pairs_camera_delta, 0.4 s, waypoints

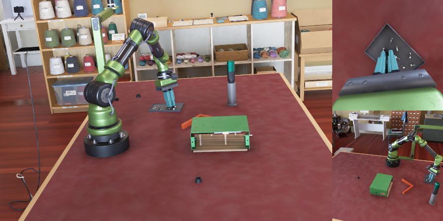R 21 -31 2041, 21 96 19, -76 28 -59, 9. Camera 680, -8 -94 -34

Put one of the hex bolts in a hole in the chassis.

position x=-1 y=-4 z=-2 rotation rx=+0.2 ry=+0.0 rz=+0.0 grip=-9
